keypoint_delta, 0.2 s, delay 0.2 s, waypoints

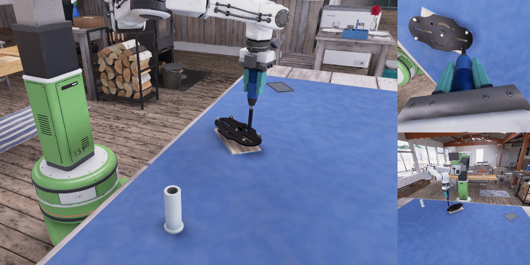R 175 327 942, -1 100 0, 78 1 -63, 34. Base. Camera 557, 0 46 89, 100 0 0

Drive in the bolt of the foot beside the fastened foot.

R533501516527501479474500522 B500500500
